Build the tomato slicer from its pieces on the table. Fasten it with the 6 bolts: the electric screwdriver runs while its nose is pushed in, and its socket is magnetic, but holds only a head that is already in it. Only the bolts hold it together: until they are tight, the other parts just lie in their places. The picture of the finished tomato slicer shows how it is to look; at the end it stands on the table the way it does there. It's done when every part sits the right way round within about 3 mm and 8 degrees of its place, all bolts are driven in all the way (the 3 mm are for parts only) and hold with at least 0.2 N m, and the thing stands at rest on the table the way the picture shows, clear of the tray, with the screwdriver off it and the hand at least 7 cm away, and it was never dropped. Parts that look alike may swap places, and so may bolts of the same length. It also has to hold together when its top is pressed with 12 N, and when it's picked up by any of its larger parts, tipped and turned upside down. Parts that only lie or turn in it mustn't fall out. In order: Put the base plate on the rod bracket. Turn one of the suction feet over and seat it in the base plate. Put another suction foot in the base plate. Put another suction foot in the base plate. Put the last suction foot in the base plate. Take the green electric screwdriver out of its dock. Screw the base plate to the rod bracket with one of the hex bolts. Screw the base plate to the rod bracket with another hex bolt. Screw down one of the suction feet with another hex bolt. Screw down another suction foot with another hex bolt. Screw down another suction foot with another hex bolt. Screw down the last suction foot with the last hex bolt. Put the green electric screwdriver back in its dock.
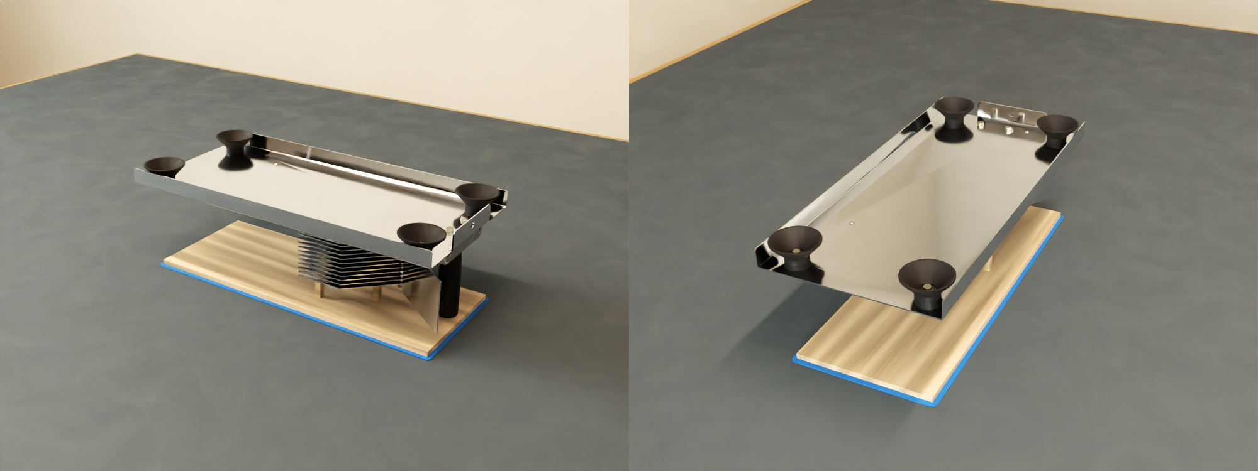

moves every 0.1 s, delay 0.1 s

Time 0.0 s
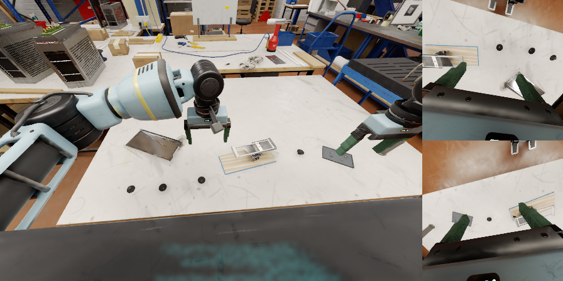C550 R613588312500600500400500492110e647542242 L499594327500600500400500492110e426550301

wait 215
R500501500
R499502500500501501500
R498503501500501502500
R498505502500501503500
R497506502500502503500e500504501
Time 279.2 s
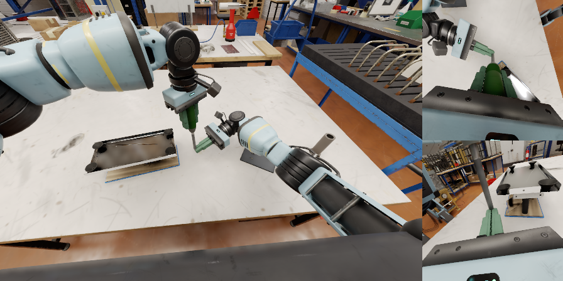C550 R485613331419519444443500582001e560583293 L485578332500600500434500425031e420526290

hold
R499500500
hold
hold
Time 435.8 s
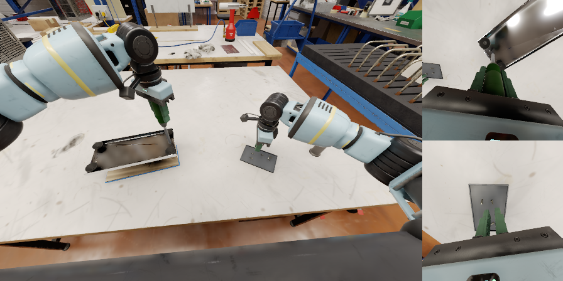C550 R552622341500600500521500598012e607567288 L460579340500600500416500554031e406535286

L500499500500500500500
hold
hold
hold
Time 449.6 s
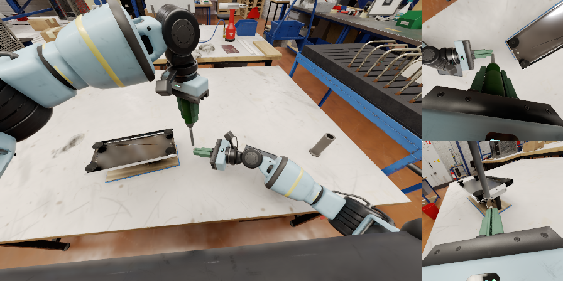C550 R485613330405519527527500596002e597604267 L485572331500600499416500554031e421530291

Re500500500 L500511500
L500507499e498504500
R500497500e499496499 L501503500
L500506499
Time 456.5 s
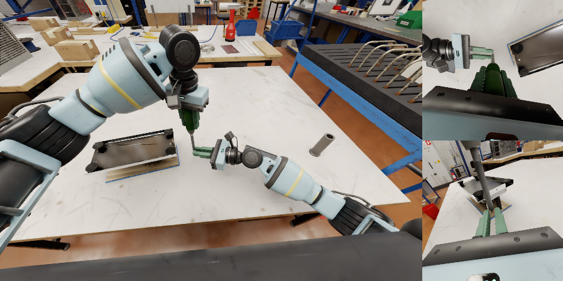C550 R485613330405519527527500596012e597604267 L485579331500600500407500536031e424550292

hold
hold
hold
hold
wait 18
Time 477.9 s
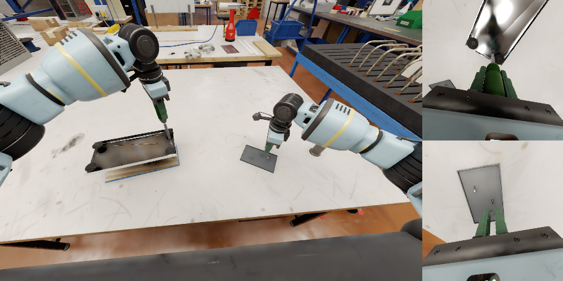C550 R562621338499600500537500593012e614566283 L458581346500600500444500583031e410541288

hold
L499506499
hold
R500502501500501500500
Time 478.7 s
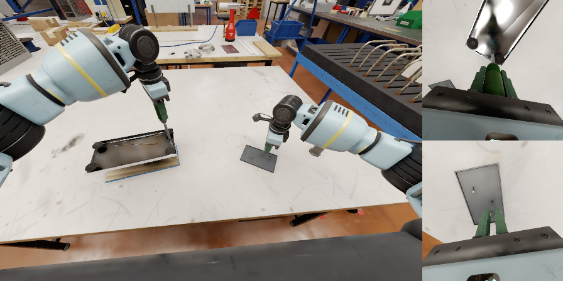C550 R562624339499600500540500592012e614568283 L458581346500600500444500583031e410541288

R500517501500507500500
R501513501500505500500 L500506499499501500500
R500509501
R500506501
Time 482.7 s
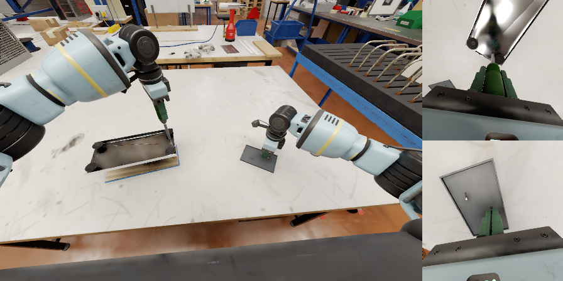C550 R562633339499600500549501587002e613572282 L458581346500600501444500583031e410541288

R500497501 L500505500
R499493501 L500502500
R495488501501500502500 L500496499
R489484501501499505500 L501491499
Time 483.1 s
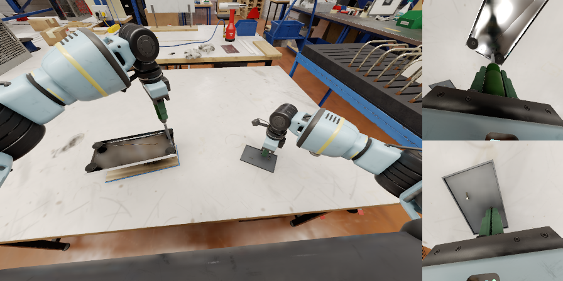C550 R561630339499600500549501587002e613571282 L458580346500600500444500583031e410541288

R479484502503498510500e501495500 L508483500
R468486503505498515500 L516474500
R457489504507497520500 L527477502
R450492505507496523500 L536485504
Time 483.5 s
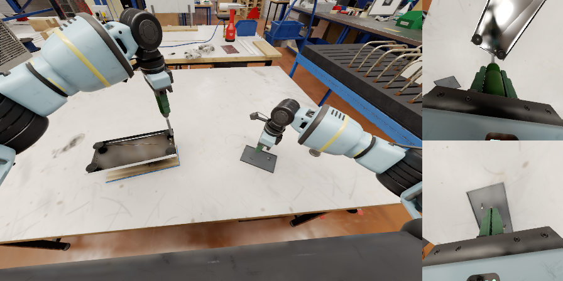C550 R548624341477597507545505589002e613572282 L465573347500600499445501583031e417536290

R446492507508496525500 L540490504
R445492507509496526500e492517497 L537495502
R447492506510496525500 L528498502
R448490506510496525500 L517498502
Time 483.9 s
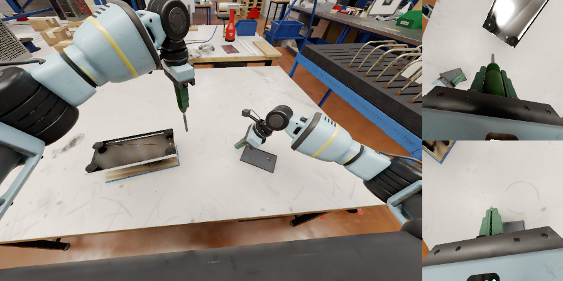C550 R527621343446583515538508592002e610577281 L480570348500600499445501583031e428534292

R448491506510497525500 L508499501
R449490506511498524500
R451490505511498524500 L500500500
R451491505511498524500e471529493
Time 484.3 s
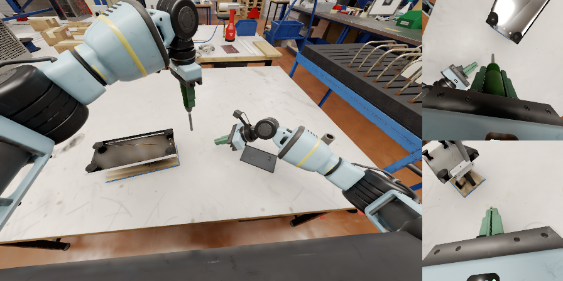C550 R504617346420555522530506595002e603588279 L483570348500600500445500583031e433534293

R456492505510499522500
R462492505509499519500
R473494503507500514500
R484496501504500509500
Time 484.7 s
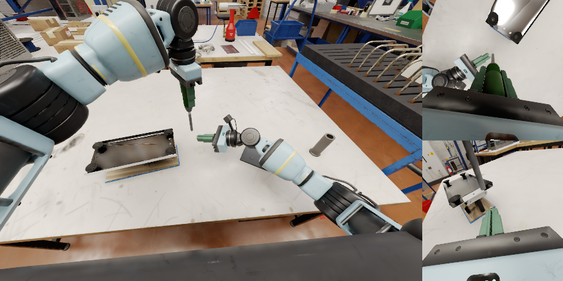C550 R485613348406522526527501596002e586602275 L483570348500600500445500583031e433534293

R493498500502500504500
hold
hold
R500500500
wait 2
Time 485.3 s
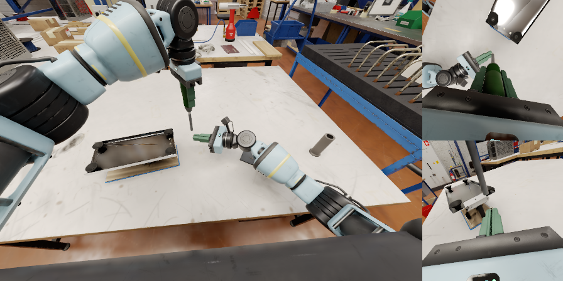C550 R483612348405519527527500596002e584603274 L483570348500600500445500583031e433534293

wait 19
L501501500
L501503499
L500507499
L500511500
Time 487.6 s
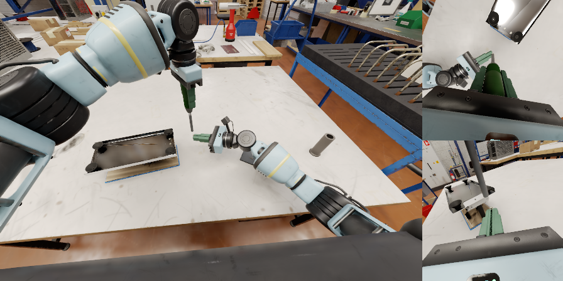C550 R483612348405519526527500596002e584603274 L483571348500600500445500583031e433534293

L500512500
L500511500
R500499500 L500508500e497502500
Re501499501 L501505500
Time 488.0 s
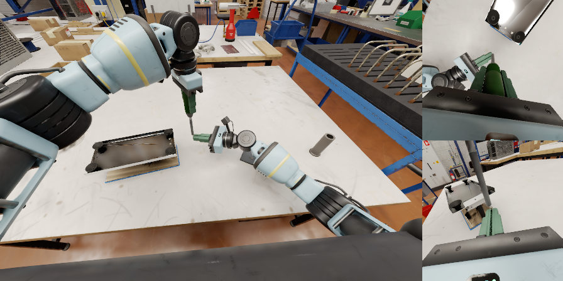C550 R483612348405519526527500596002e584603274 L483576348500600499445500583031e432537293

hold
L501500500
hold
hold
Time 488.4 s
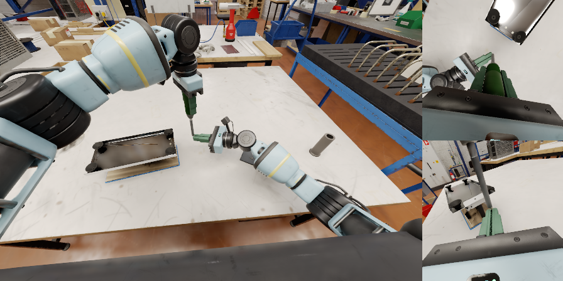C550 R483612348405519526527501596002e584603274 L483577348500600499445500583031e432537293

hold
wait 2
L501500500500498499500
L501501501500495499500
L500501501500488500500
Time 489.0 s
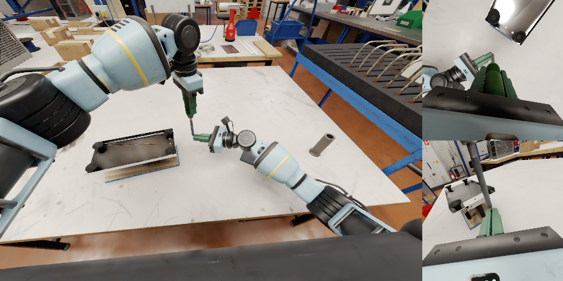C550 R483612348405519526527500596002e584603274 L483577348500600500444500583031e432537293

L500501501500480500500
L499500501501479500500
L499500501501482500500
L498500500500484500500
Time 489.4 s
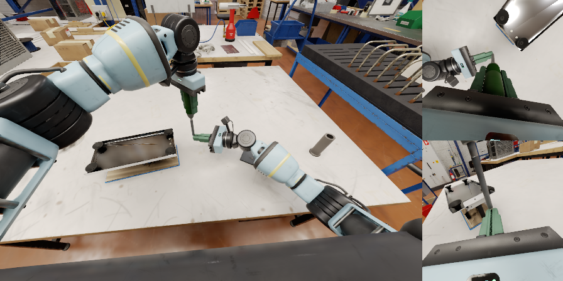C550 R483612348405519526527501596002e584603274 L483577349500600500425501566031e432537293

L498501500500484500500
L499501500500484500500
L499500500500484500500
L499500499500484501500
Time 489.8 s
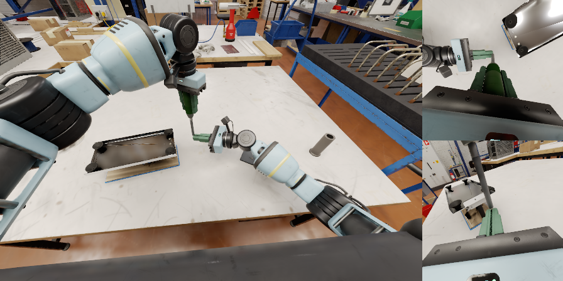C550 R483612348405519526527500596002e584603274 L483577349501600500411501546031e431538293

L499500499500484501500
L499501499499479500500
L499500499499473500500
L500500499499476500500
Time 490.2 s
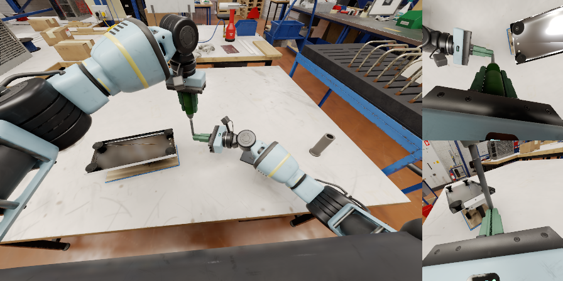C550 R483612348405519526527500596000e584603274 L483577349501600500402501519031e431539293

L500500499499482501500
L499501500499485500500
L499501500499487500500
L499500500500496500500
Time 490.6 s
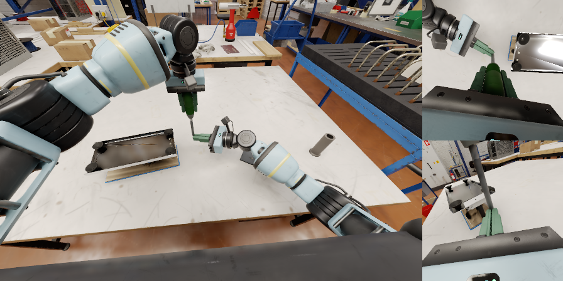C550 R483612348405519526527500596002e584603274 L482577349501600500401501488031e431539293

L502500500500510500500
R499500499 L502500500500521500500
L502500499500528500500
R500500500 L499499500500492500500
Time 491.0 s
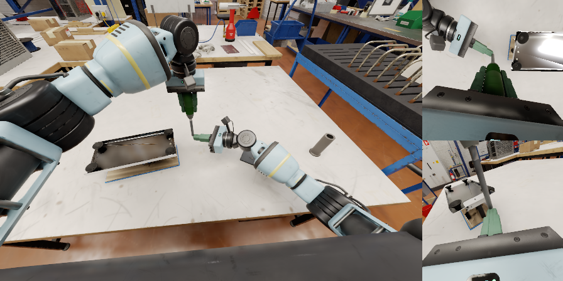C550 R483612348405519527527500596000e584603274 L482578349499600500400499504031e432539293

hold
hold
hold
hold
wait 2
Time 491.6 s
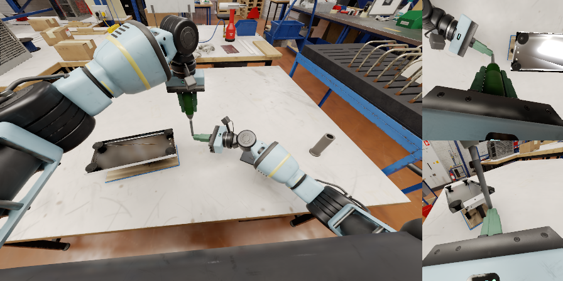C550 R483612348405519526527500596000e584603274 L482578349499600500400499492031e432540293

hold
hold
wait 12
R500500500500500500514
R500500500500500500512
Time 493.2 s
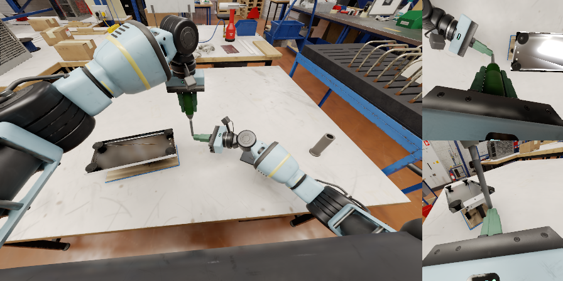C550 R483612348405519526527500596000e584603274 L482578349499600500400499492031e432540293

hold
hold
hold
hold
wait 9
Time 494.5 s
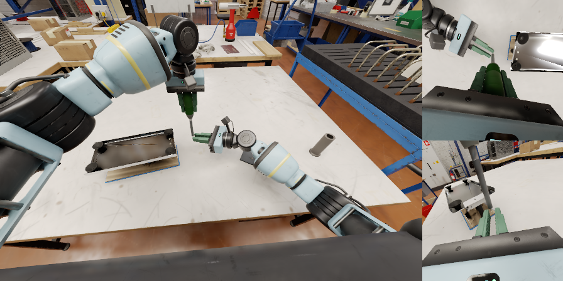C550 R483612348405519526527500596012e584603274 L482578349499600500400499492031e432540293

hold
hold
hold
hold
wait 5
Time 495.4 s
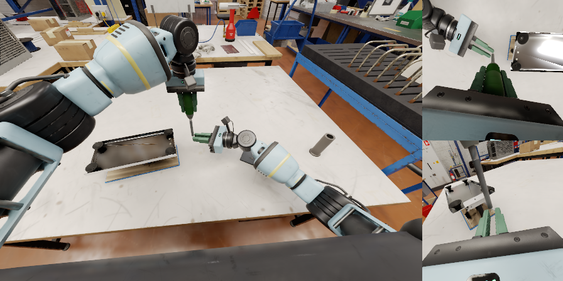C550 R483612348405519526527500596012e584603274 L482578349499600500400499492031e432540293

hold
hold
hold
hold
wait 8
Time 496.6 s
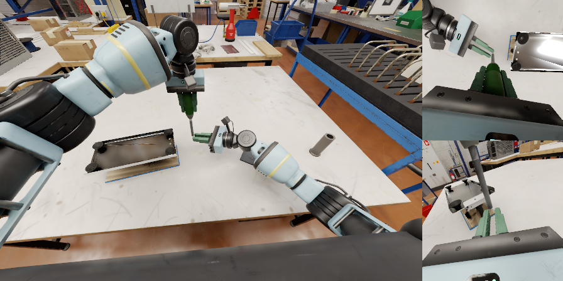C550 R483612348405519526527500596012e584603274 L482578349499600500400499492031e432540293

hold
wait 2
R502499499 L500497499
R506499498 L500494499
R511499497502498499500 L498487499
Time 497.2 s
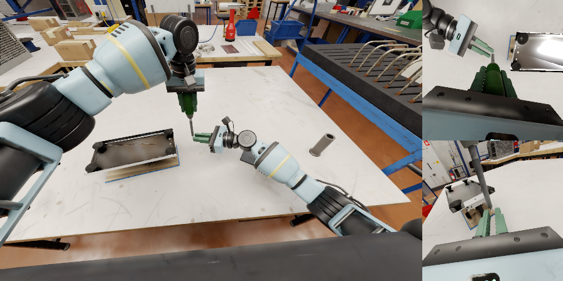C550 R484612348405519526527500596012e585603274 L482577349499600500400499492031e432539293

R514498496504495498500 L496481500
R516499495507491497500 L487480502
R517501494510486495500 L477483503e485486497
R517502494513482494500 L467489505500500499500e476485495
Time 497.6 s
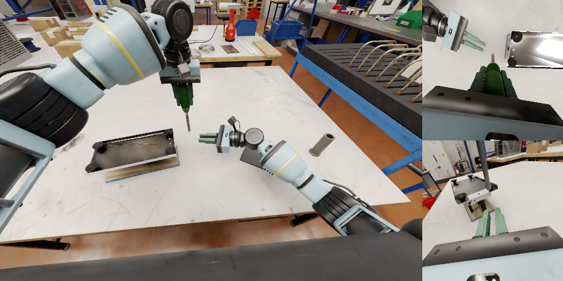C550 R490612346404521518517492598012e588602273 L478570349499600500400499492031e431536293

R515502492515480493500 L460496507
R515503492516479493500 L459501507
R516505493515479493500 L464504504
R517503494515479493500 L474501503
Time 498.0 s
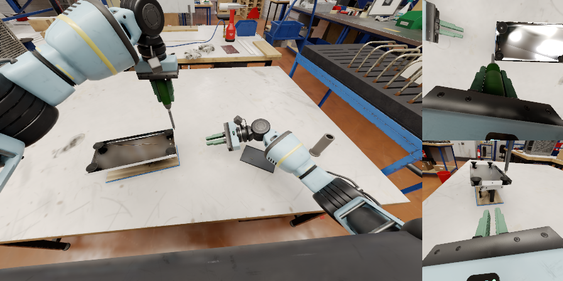C550 R497614343404529495485469594012e588598278 L461569352500600500400500492031e420534291

R517504494516480492500 L483500503
R518504494516480492500 L492500502
R519503495515479493500
R519504495515479492500
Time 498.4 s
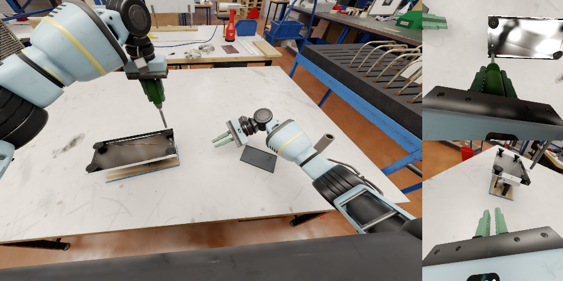C550 R505615341413543474454452575012e587591284 L455570353500600500400500492031e416535290

R517504495515480492500
R518504495516479493500
R519504495516479493500
R519505496515480492500
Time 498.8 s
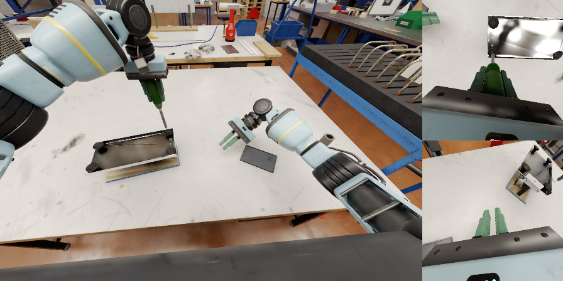C550 R513617339429560462429444543012e586584289 L455570353500600500400500492031e416535290

R519505497515480492500
R519505498515480493500
R519505498515479493500
R519504498516479493500e510489503
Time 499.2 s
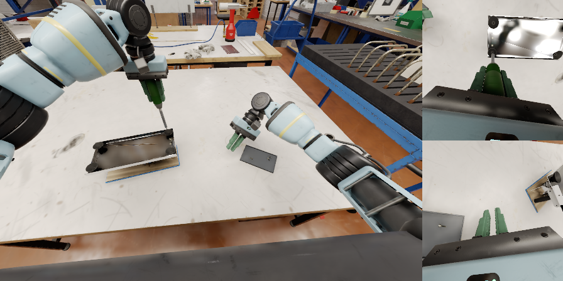C550 R522619337449576459416447506012e587579292 L455570353500600500400500492031e416535290

R520504497516479492500
R520504498515480492500
R519503500515480493500
R519503500515480493500
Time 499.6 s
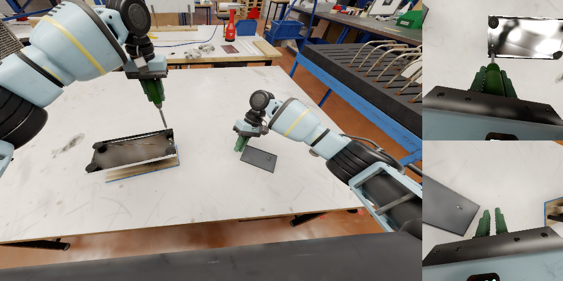C550 R531620337474591468415462462012e592574292 L455569353500600500400500492031e416534290

R519504500516480493500
R518504501516480493500
R518503501515480493500
R517502501514481493500
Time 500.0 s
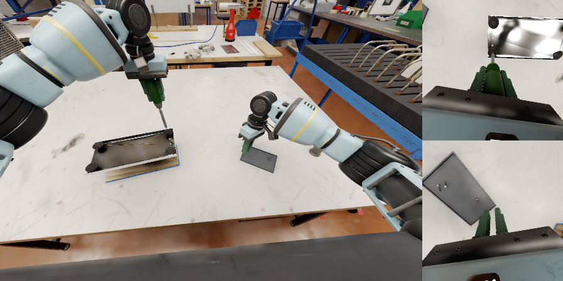C550 R538622337489598484427481434012e597573290 L455569353500600500400500492031e416534290

R514501500512484494500
R510501500509488496500
R506500500505493498500
R503500500502497499500
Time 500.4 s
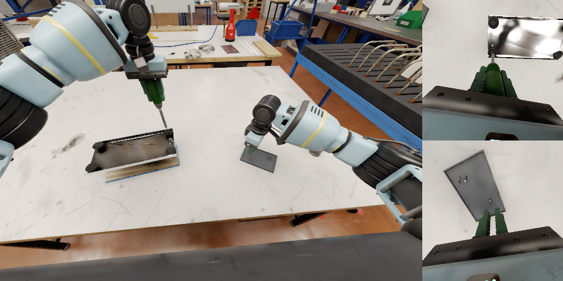C550 R544622337499600499444499417012e604572288 L455569353500600500400500492031e416534290

R501500500501499499500
hold
hold
hold
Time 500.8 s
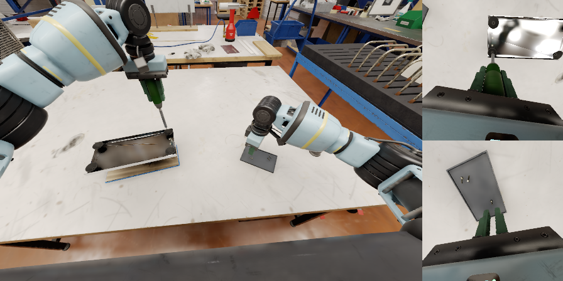C550 R544622337500600500444500417012e604571288 L455569353500600500400500492031e416534290

hold
hold
hold
hold
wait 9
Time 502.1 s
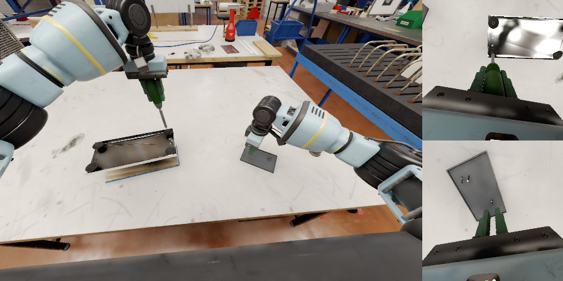C550 R544622337500600500444500417012e604571288 L455569353500600500400500492031e416534290

hold
hold
hold
hold
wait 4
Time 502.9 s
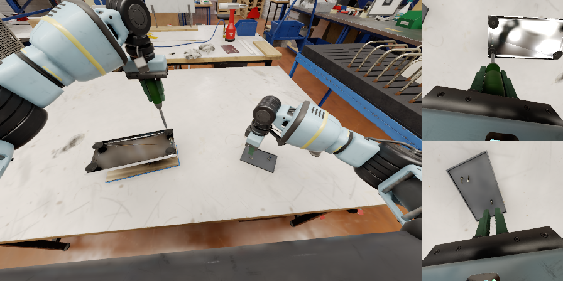C550 R544622337500600500444500417012e604571288 L455569353500600500400500492031e416534290

hold
hold
hold
hold
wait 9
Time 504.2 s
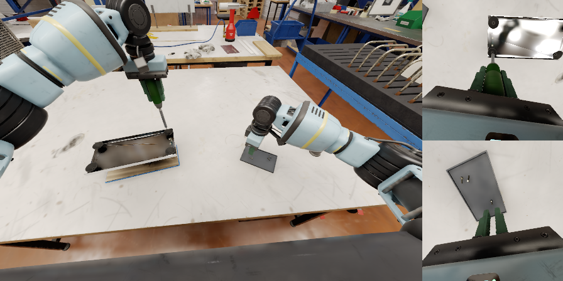C550 R544622337500600500444500417012e604571288 L455569353500600500400500492031e416534290

hold
hold
hold
hold
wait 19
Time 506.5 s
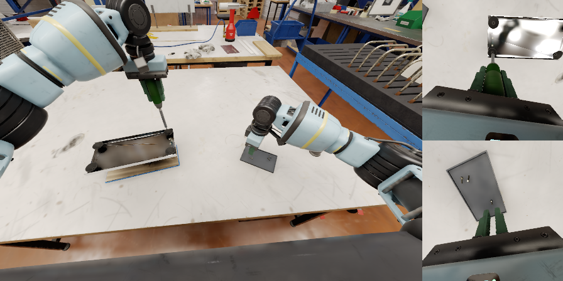C550 R544622337500600500444500417012e604571288 L455569353500600500400500492031e416534290

hold
hold
hold
hold
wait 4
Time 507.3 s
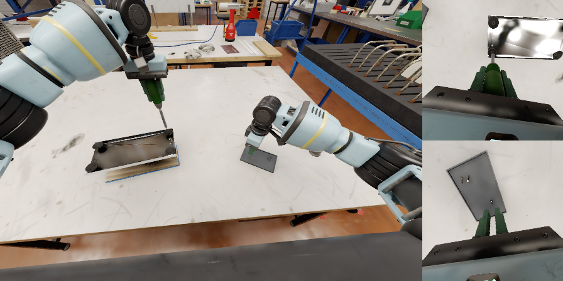C550 R544622337500600500444500417012e604571288 L455569353500600500400500492031e416534290

hold
L500500500e499497499
L501502500
L501504500
L502509500
